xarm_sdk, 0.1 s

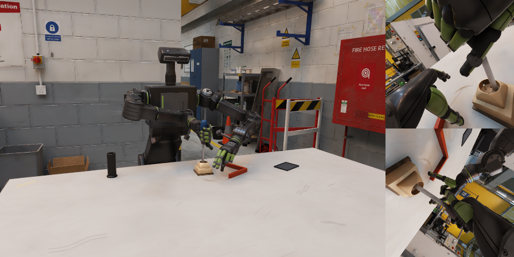R 498 12 165, 86 -45 -25, 43 89 -15, 0, tips 65 96 79, 21 41 85, 5 38 80, -11 36 76, -28 43 74. L 548 78 49, 18 -43 -88, -67 61 -43, 96, tips 15 11 123, 23 -104 125, 6 -104 125, -10 -40 66, -21 -40 60. Base. Camera 1657 -474 468, -92 35 -19, 35 94 1
right.set_servo_cartesian([498.1, 12.1, 165.0, -148.8, 73.1, -175.5])
right.set_gripper_position(0)
right.move_thumb(65.4, 95.9, 78.6)
right.move_index(21.0, 41.4, 85.4)
right.move_middle(4.7, 37.8, 80.4)
right.move_ring(-11.4, 35.5, 75.9)
right.move_little(-28.5, 43.0, 73.9)
left.set_servo_cartesian([548.2, 77.7, 49.0, -153.9, -10.2, -137.2])
left.set_gripper_position(850)
left.move_thumb(14.6, 10.7, 123.3)
left.move_index(23.3, -104.0, 124.8)
left.move_middle(5.9, -104.0, 125.3)
left.move_ring(-9.6, -40.1, 65.8)
left.move_little(-20.8, -39.6, 59.6)
base.move(0.0, 0.0, 0.0)

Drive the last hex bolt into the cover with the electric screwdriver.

right.set_servo_cartesian([496.7, 13.4, 165.0, -149.5, 72.9, -176.1])
right.move_thumb(63.2, 95.8, 79.9)
right.move_index(21.0, 39.4, 79.4)
right.move_middle(4.8, 38.0, 73.6)
right.move_ring(-11.4, 35.7, 70.0)
right.move_little(-28.7, 43.5, 71.8)
left.set_servo_cartesian([548.2, 78.1, 49.0, -153.9, -10.2, -137.2])
left.set_gripper_position(849)
left.move_index(24.0, -103.5, 125.4)
left.move_middle(6.1, -104.6, 124.7)
left.move_little(-20.6, -39.5, 59.7)
base.move(0.0, 0.2, 0.0)
